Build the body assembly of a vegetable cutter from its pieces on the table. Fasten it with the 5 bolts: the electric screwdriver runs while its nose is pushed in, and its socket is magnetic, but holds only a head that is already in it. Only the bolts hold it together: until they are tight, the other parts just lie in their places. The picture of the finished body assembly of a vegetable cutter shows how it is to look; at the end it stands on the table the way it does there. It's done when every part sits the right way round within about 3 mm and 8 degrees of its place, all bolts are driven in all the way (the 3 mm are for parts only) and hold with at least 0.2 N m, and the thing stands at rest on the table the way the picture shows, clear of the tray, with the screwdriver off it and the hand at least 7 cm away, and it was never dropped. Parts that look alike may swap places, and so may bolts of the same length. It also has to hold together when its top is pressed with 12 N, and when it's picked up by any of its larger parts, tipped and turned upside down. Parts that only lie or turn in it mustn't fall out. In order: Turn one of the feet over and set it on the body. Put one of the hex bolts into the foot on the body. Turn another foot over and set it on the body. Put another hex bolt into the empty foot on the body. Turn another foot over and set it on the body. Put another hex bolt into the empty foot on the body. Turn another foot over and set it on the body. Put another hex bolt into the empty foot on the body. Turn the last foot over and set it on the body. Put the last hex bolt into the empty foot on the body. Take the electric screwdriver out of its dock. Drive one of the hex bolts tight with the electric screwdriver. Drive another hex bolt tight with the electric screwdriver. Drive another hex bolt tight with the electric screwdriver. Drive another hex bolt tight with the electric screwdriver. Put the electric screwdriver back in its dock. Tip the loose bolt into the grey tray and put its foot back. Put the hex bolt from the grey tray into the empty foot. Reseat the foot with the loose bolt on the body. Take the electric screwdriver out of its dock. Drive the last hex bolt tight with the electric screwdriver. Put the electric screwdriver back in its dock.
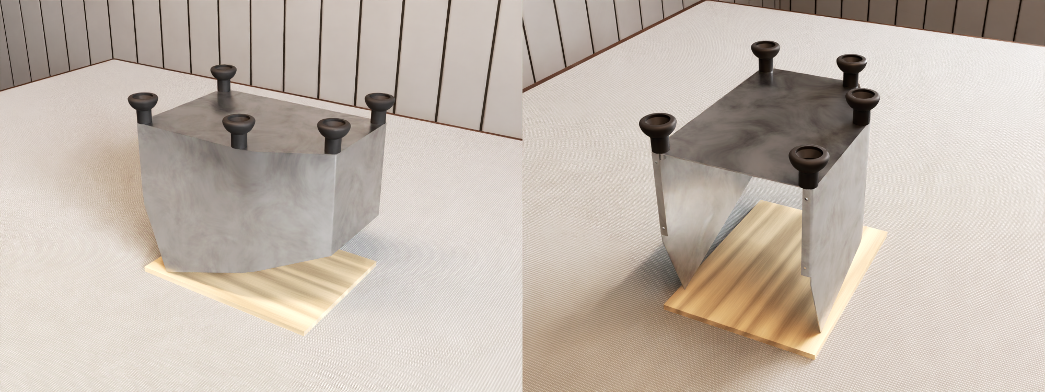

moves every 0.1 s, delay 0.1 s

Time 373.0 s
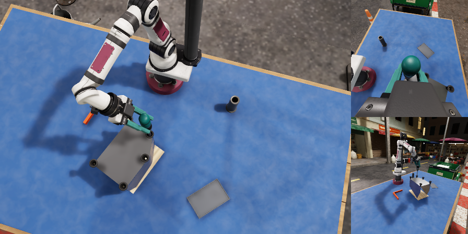C573 R475744320562577486477500403034

hold
hold
R500503500
hold
hold
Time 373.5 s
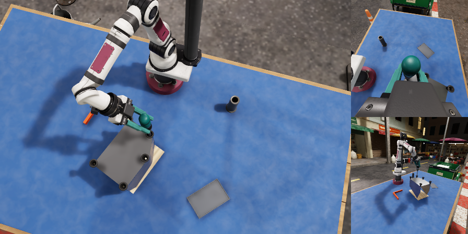C573 R475744320562577486477500403034

hold
hold
hold
hold
hold
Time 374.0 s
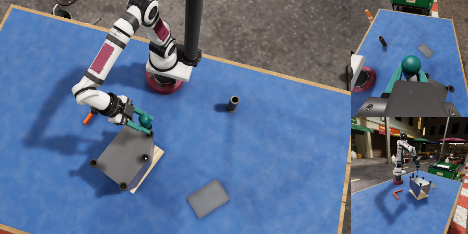C573 R475744320562577486477500403034

hold
hold
R501503500
hold
R500503500
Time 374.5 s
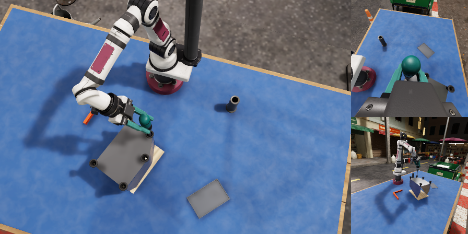C573 R475744320561578486477500403034

hold
hold
R500503500
hold
hold
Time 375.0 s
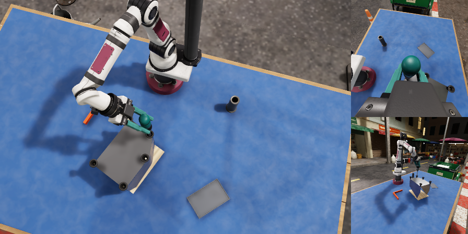C573 R475745320562577486477500403034

R501503500
hold
R500503500
hold
hold
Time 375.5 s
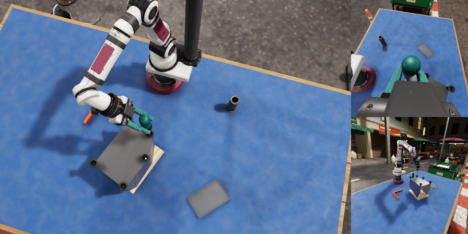C573 R475745320562577486477500403034

hold
R501503500
hold
R500503500
hold
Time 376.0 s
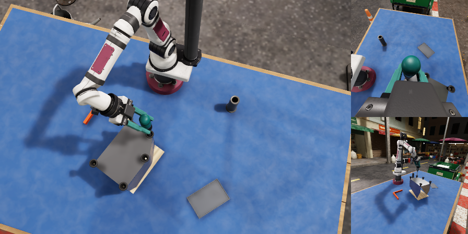C573 R475745320561578486477500403034

hold
hold
hold
R500503500
hold
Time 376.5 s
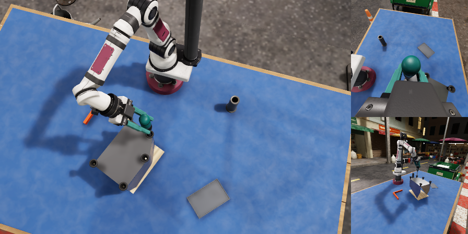C573 R475745320562577486477500403034

hold
R501503500
R500504500
R500503500
hold
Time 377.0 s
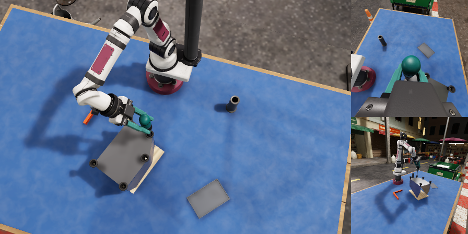C573 R475745320562577486477500403034

hold
hold
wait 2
R500504500
hold
hold
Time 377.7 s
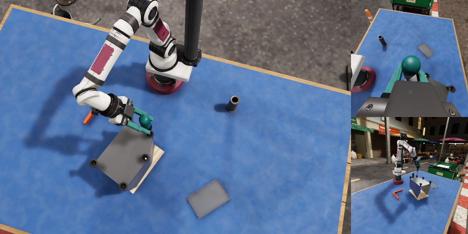C573 R475745320562577486477500403034

hold
hold
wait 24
R501503500
R500502500
R500501500
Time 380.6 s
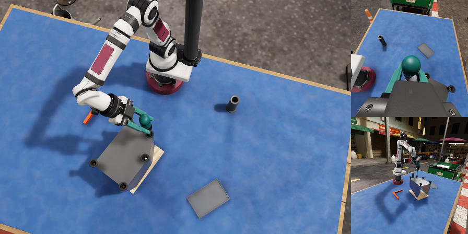C573 R475745320562577486477500403034

R500500500
R500498500
R500497500
R500496500
R501493500
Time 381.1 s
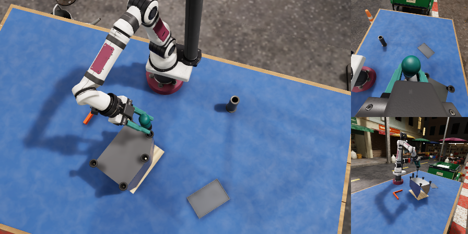C573 R475744320562577486477500403034

R500488500
R499486499
R498484494
R498483487
R498486477
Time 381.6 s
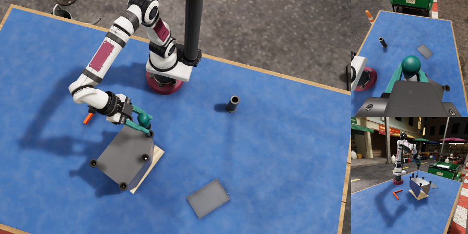C573 R474738318561578486477501403034

R497491468
R496496464
R495500464
R495501472
R496501483
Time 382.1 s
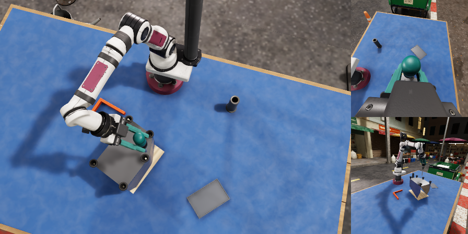C573 R472735301562578487478501403034

R498501492
R499500497
hold
hold
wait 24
R500502500
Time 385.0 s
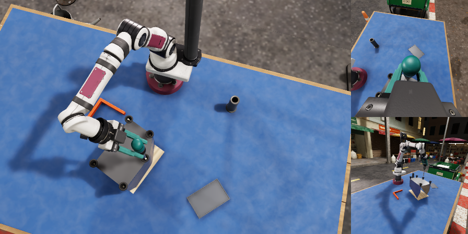C573 R471735298562577486477500403034

R500507499
R500509499
R500508500
R499506500
R499505500
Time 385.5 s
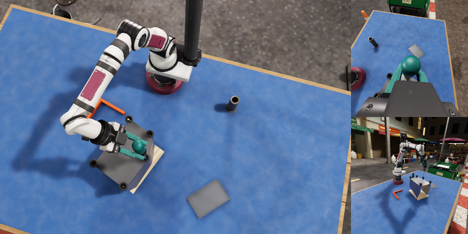C573 R471739298562577486477500403034

R500505500
R500503501
R500501501
hold
hold
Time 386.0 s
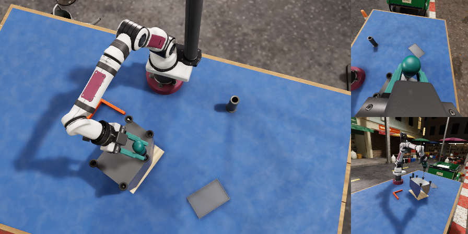C573 R471741298562577486477500403034

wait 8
R500500500
R501501500
R501501500
R501501500
R500501500
R500501500
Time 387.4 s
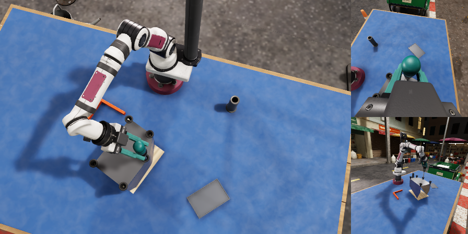C573 R471742298562577486477500403034

R499501500
hold
R498500500
R498500500
R498501500
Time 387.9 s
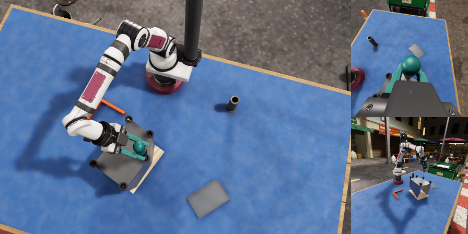C573 R471742298562577486477500403034

R499500500
hold
hold
R500499500
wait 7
R501499500
hold
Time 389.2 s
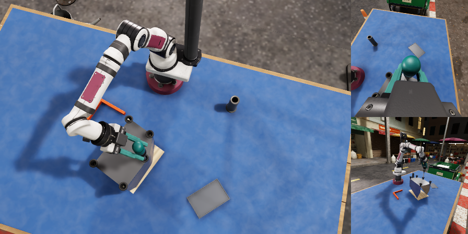C573 R471743298562577486477500403034

R501499500
hold
R500500500
hold
R499500499
R500500498
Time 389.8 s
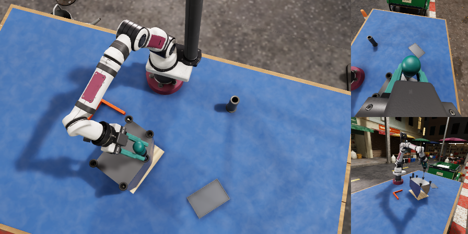C573 R471743298562577486477500403034

hold
R502501500
R502501501
R501500502
R499500502
